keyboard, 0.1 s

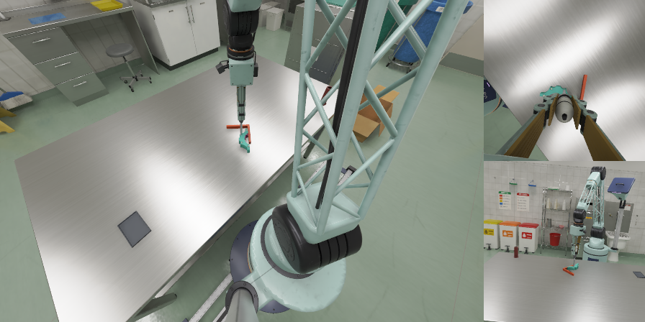R -4 486 597, 0 100 1, -6 -1 100, 35. Base. Head -30 56. Camera 666, 0 83 56, 100 0 0

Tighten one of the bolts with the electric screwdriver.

> f1 x35
